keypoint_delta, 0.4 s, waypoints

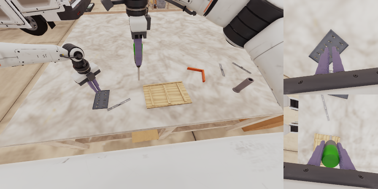R -17 266 379, 0 100 0, -14 0 99, 38. L -287 486 369, 0 100 0, 58 0 81, 10. Base. Camera 560, 0 82 57, 100 0 0

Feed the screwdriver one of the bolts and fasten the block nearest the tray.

R500499500499501509502501490 L495517507485499502515499500 B500500500
